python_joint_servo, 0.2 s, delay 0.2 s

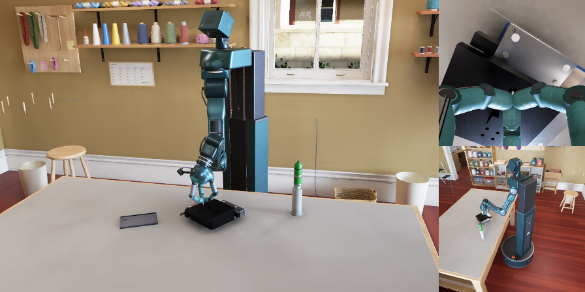R joints -43 19 115 -28 -102 -148, 411 242 835, 0 0 -100, -100 6 0, 0, tips 0 -8 137, 8 5 136, -7 4 136. Torso joints 586. Base. Camera 1427 1352 1548, -68 -67 -30, -70 71 -3
arm.servo_j([-0.755, 0.334, 2.000, -0.497, -1.785, -2.576])
arm.gripper.move(0.000)
arm.move_thumb(0.000, -0.008, 0.137)
arm.move_index(0.008, 0.005, 0.136)
arm.move_middle(-0.007, 0.004, 0.136)
torso.move(0.586)
base.move(0.000, 0.000, 0.000)

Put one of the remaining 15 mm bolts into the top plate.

arm.servo_j([-0.759, 0.328, 1.994, -0.498, -1.776, -2.567])
arm.move_thumb(0.000, -0.007, 0.136)
arm.move_index(0.006, 0.004, 0.135)
arm.move_middle(-0.005, 0.003, 0.135)
